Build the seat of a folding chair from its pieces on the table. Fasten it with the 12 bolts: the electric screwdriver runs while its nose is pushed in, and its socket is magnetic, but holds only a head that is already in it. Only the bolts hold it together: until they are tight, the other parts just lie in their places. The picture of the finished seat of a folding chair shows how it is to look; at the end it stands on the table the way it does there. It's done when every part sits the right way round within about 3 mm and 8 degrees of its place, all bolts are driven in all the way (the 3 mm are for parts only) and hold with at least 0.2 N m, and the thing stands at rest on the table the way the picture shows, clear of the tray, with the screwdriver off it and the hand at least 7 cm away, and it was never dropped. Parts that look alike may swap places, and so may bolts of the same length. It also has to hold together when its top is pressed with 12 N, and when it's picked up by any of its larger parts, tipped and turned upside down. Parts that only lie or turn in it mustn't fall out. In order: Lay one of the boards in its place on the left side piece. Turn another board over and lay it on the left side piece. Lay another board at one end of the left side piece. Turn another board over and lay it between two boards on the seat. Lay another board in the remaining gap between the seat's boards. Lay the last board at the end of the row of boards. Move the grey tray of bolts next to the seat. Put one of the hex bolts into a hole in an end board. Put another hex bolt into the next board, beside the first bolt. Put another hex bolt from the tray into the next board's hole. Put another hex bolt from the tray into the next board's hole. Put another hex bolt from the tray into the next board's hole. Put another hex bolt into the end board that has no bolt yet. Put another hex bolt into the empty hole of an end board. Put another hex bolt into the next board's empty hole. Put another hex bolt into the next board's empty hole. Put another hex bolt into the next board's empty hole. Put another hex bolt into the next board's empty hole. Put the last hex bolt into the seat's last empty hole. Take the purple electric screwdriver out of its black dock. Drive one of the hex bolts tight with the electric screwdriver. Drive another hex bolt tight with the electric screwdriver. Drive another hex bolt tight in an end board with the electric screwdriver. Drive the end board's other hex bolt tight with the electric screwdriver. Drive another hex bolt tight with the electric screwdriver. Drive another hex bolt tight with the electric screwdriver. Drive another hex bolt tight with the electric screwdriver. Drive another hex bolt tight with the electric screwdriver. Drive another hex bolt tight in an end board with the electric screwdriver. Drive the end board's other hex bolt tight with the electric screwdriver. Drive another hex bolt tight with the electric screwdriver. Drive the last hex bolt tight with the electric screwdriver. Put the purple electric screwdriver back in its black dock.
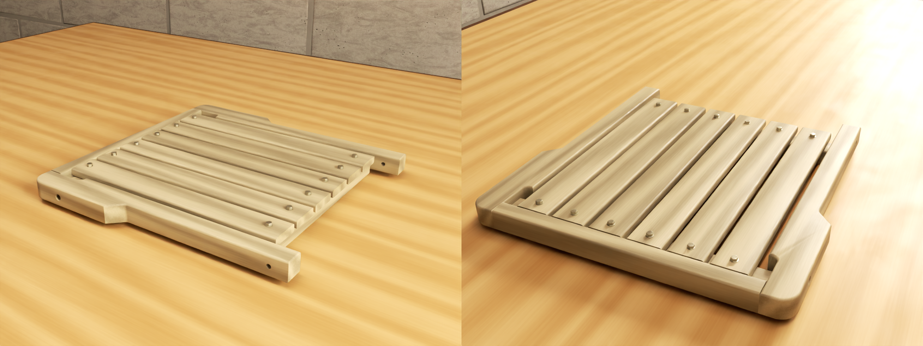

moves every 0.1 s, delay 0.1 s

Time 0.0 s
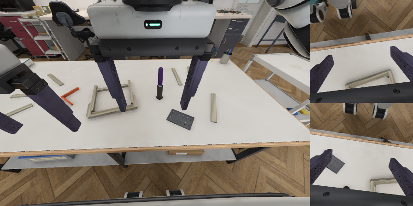C548 R499546288500600499400500498128e568508298 L436555278501600499400501497128e382484226 E498548

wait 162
R500501499499500500500
R502505496496500499500
R503511491491501499500e504508502
R505516485486501499500
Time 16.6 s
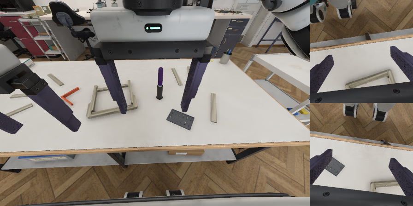C548 R500548286501600494400500498128e568509299 L436555278501600499400501497128e382484226 E498548

R506518479481501498500e508516505
R507520473476502498500e510518505
R507519467471504498500e511524505
R507515463467505498500e512529504
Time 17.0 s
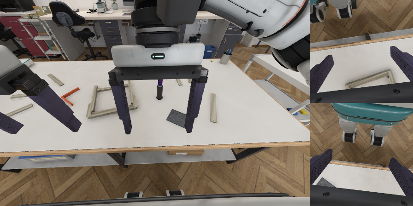C548 R502557276502593463400503500128e572516300 L436556278501600499400501497128e382484226 E498548

R505509461463507498500e514532503
R502502461460509497500e515535501
R499495464457511497500e516538499
R494487472454514496500e518541496
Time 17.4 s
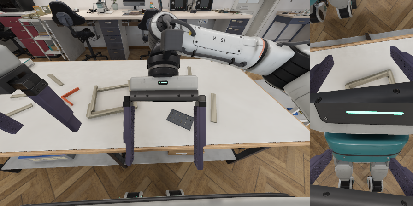C548 R504559259498557418401510509128e578529302 L436555278502600499400501497128e382484226 E498548

R490482483452516495500e519540493
R485481496451518494500e519541490
R479481509453521493500e521535487
R473483516458524493500e522523486
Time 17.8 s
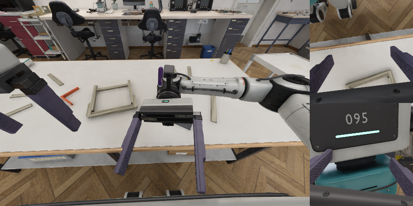C548 R499552254475489404407529521128e586547299 L436555278502600499400502497128e382484226 E498548

R468486521465527491500e524511487
R466493526470528488500e524503488
R468506530473528484500e523499488
R473520531475526481500e522497488
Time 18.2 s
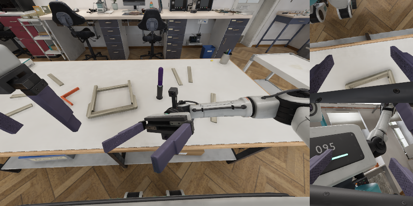C548 R485549264437454438425558533128e595554293 L436555278502600499400502497128e382484226 E498548

R480533529477522478500e521497488
R487542523478518476500e519497488
R493546516480515477500e518497488
R499547508482512478500e515498489
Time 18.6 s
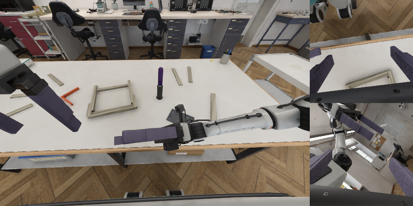C548 R478565275408466478461588526128e604553288 L436555278502600499400501497128e382484226 E498548

R503546501484509479500e513497491
R505541497486506482500
R506533494488503486500e508498493
R506525493491502489500
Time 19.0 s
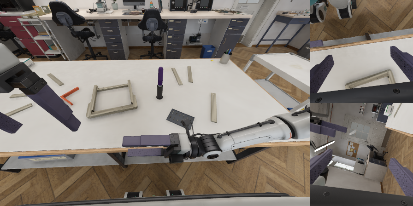C548 R479583275400491495491599506128e610552283 L436555278501600499400501497128e382484226 E498548

R505516494495501493500e504497498
R503508496497500496500
hold
hold
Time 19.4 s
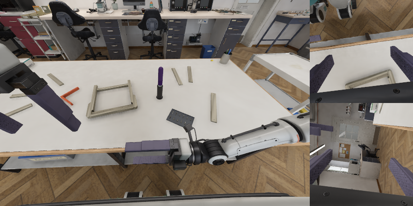C548 R481589273400501497501600498128e612551282 L436555278501600499400501497128e382484226 E498548

hold
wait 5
L502500500500499499500
L505501499499496497500
L509502498498492494500
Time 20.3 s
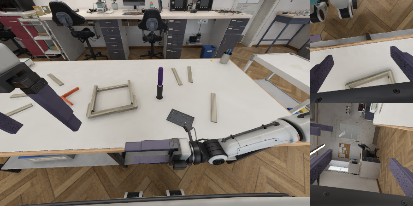C548 R481589273400501497501600499128e612551282 L437555278503600499400503496128e382484226 E498548

L514502497498489490500e496504496
L518501496497486488500
L522500497495482486500
L527498498493479483500e493508495
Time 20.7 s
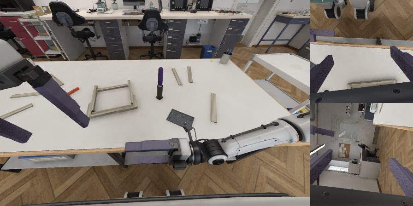C548 R481589273400500497501600499128e612551282 L444556277518598497404517477128e381486225 E498548

L530495499491476480500e493509492
R500500500 L532491501489472478500
L534485505486469476500e490513493
L534479510483467474500
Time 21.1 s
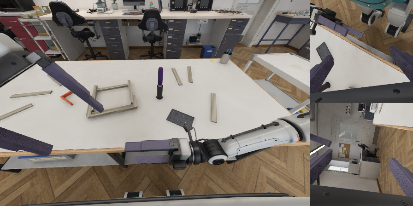C548 R481589273400501497501600499128e612551282 L457553277549587496431537438128e377490222 E498548

L531474515479465472500e489516493
L527469520475463470500
L521465527470462468500
L513464534466462466500
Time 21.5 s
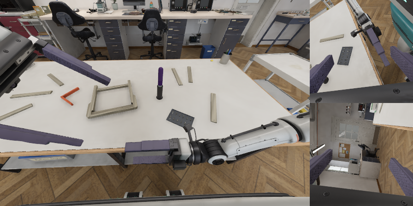C548 R481590273400501497501600499128e612551282 L470541285581558508492525404128e373497219 E498548

L503465541462463464500
L493468545457464461500
L482475549453465460500
L473487551451467458500
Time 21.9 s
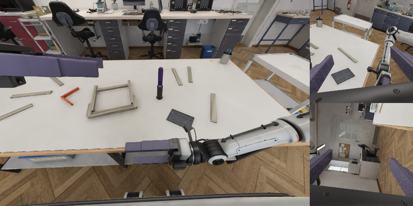C548 R481590273400501497501600498128e612551282 L470526303592520535540454421128e369506217 E498548

L466501551448469457500e491528500
L462517549446471455500
L462533543444473454500
L465549534443474455500
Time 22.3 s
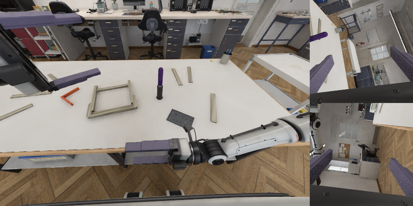C548 R481590273400501497501600499128e612551282 L454530325574505567505400501128e365517217 E498548

L471562524443475456500
L478571511444476459500
L484571499448476466500
L483561491456475477500
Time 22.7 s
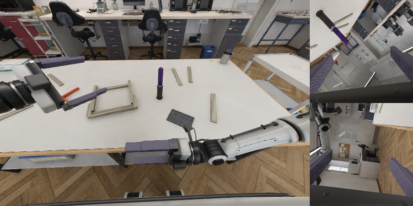C548 R481590273400501497501600498128e612551282 L443558333556527578437452561128e363528219 E498548

L473547488466476490500
L455536489474476500500e500499494
L435532488478476508500
L418530483478477513500e502493485
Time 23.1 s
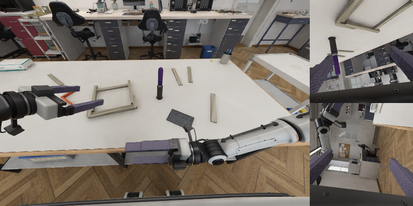C548 R481590273400500497501600499128e612551282 L427577328531559575412489546128e363530218 E498548

L409530472477478514500e503493481
L410525461476479512500e503493479
L417520451476482509500e504493479
L430516444476485505500e505495478
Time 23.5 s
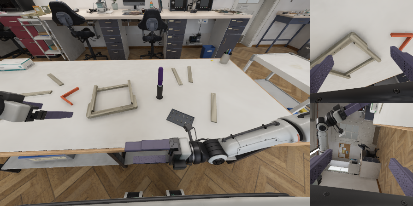C548 R481589273400501497501600499128e612551282 L389589314497584553403484520128e364526210 E498548

L444512442478487502500e505497480
L458509443480489499500e505500482
L469505447482491497500e505500484
L479503451484493495500e504501486
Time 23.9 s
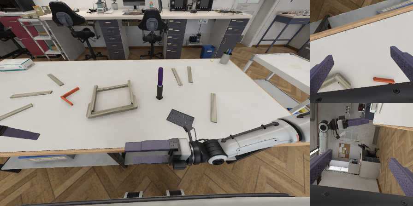C548 R481589273400501497501600499128e612551282 L367594289490597523401488506128e367524200 E498548

L486501457487494495500e504502487
L491501464490496495500
L495500471492497495500e503503492
L497499479494497495500
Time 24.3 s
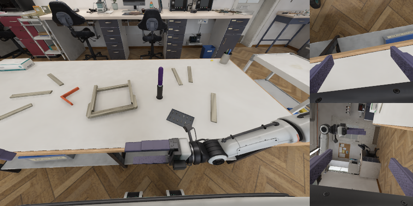C548 R481589273400501497501600498128e612551282 L362594271497600505400497499128e369524193 E498548

L499500487496498497500
L499501493497500499500
L500500498
hold
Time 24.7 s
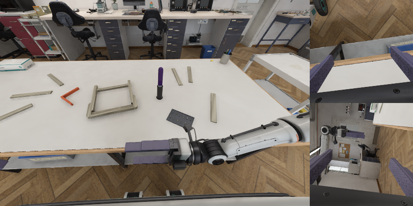C548 R481590273400500497501600498128e612551282 L361595266501600500400501498128e369525191 E498548

L500500500
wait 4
E499500
E484497
E456491
E426484
E408480
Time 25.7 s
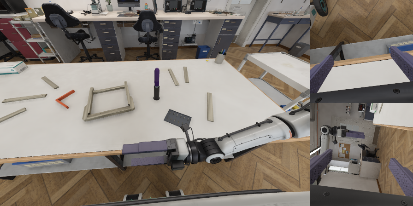C547 R478590272400501490501600499128e608551289 L359595257501600500400501491128e372525183 E494547

E411481
E435486
hold
hold
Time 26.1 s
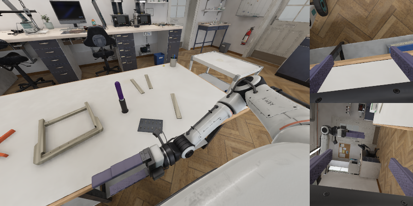C542 R464592260411501455501600499128e579553323 L358597203501600500410501456128e397527139 E473543

hold
hold
hold
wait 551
E507500
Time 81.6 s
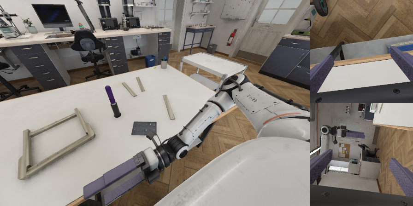C542 R463592258413501451501600499128e574553327 L360597195501600500413501451128e402527133 E470542

E527500
E558500
E591500
E619500
